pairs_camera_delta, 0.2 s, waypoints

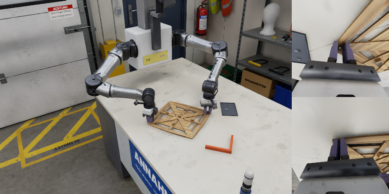R 28 142 1476, 7 86 51, 43 -49 76, 5. L 389 89 1521, 6 86 51, -100 2 8, 17. Base. Camera 896, -6 -86 -51

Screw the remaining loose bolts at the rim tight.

R: position x=+1 y=-1 z=-1 rotation rx=+0.0 ry=+0.2 rz=+0.7 grip=+12 | L: position x=+1 y=-1 z=+0 rotation rx=-1.7 ry=-24.1 rz=-14.2 grip=-1 | base forward=+0 left=+0 turn_left=+0.0
